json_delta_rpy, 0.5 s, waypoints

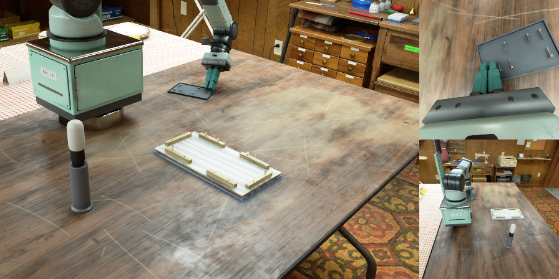R 107 424 22, 26 -63 -73, -96 -22 -15, 6. Camera 1155 -823 655, -57 68 -46, 75 66 5

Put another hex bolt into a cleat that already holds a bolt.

{"arm": {"position": {"x": 5.7, "y": -1.5, "z": 28.9}, "rotation": {"roll": 1.2, "pitch": 0.4, "yaw": -1.2}, "grip": 0.00}}
